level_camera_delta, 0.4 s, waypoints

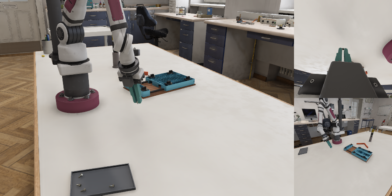R -36 362 875, 15 92 37, -93 0 37, 6. Camera 1186, 0 38 93, 100 0 0

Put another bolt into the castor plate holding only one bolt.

R540498618474449504498
